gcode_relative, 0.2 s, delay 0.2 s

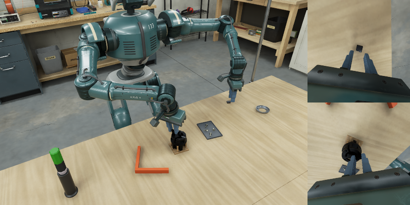R 504 -44 96, -12 21 -97, -86 -51 0, 18. L 373 412 30, 0 0 -100, -88 48 0, 32. Base. Camera 1119 -418 721, -75 35 -56, 46 89 -5

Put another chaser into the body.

T1 G91 G1 X0.7 Y-1.5 Z-0.5 A0.0 B0.0 C0.0 S8.7
